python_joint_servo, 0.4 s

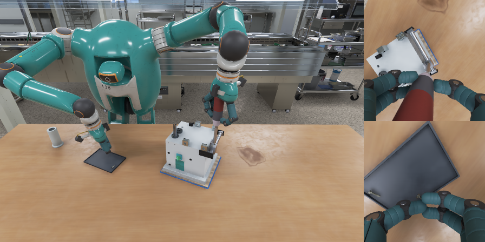R joints 89 34 -87 94 -88 70 45, 390 2 34, -19 11 -98, -84 -53 10, 0, tips 0 -6 129, 12 4 130, -12 4 130. L joints 121 77 -117 70 -57 86 40, 510 436 265, -13 -5 -99, 83 54 -13, 21, tips 0 19 128, 12 -17 130, -12 -21 129. Torso joints 461. Base. Camera 1057 322 607, -84 0 -54, 0 100 0
right.servo_j([1.555, 0.593, -1.513, 1.646, -1.538, 1.213, 0.787])
right.gripper.move(0.000)
right.move_thumb(0.000, -0.006, 0.129)
right.move_index(0.012, 0.004, 0.130)
right.move_middle(-0.012, 0.004, 0.130)
left.servo_j([2.113, 1.350, -2.045, 1.218, -0.999, 1.509, 0.704])
left.gripper.move(0.021)
left.move_thumb(0.000, 0.019, 0.128)
left.move_index(0.012, -0.017, 0.130)
left.move_middle(-0.012, -0.021, 0.129)
torso.move(0.461)
base.move(0.000, 0.000, 0.000)

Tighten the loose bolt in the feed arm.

right.servo_j([1.553, 0.592, -1.513, 1.645, -1.538, 1.212, 0.785])
right.move_thumb(0.000, -0.005, 0.128)
right.move_middle(-0.012, 0.002, 0.129)
left.servo_j([2.103, 1.321, -2.039, 1.193, -0.991, 1.512, 0.707])
left.gripper.move(0.006)
left.move_thumb(0.000, 0.008, 0.122)
left.move_index(0.012, -0.006, 0.124)
left.move_middle(-0.012, -0.010, 0.124)
